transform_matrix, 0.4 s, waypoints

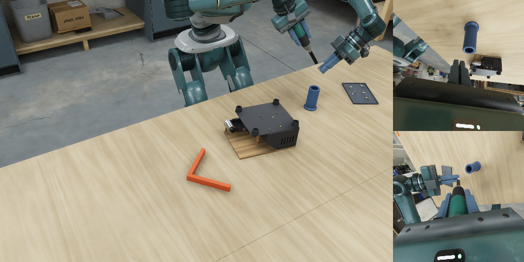R 447 41 267, 25 52 -82, -19 -80 -57, 30. L 490 128 148, -28 -60 -75, 90 -43 1, 3. Base. Camera 1260 -852 794, -67 40 -63, 51 86 0
right matrix: 0.950 -0.194 0.246 0.447 -0.299 -0.801 0.519 0.041 0.096 -0.566 -0.819 0.267; gripper: 0.030
left matrix: 0.328 0.902 -0.283 0.490 0.675 -0.433 -0.598 0.128 -0.661 0.005 -0.750 0.148; gripper: 0.003
base: 0.000 0.000 0.000

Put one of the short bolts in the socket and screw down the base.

right matrix: 0.948 -0.184 0.261 0.448 -0.302 -0.784 0.543 0.043 0.105 -0.593 -0.798 0.258; gripper: 0.000
left matrix: 0.328 0.901 -0.283 0.489 0.675 -0.433 -0.598 0.127 -0.661 0.006 -0.750 0.148; gripper: 0.000
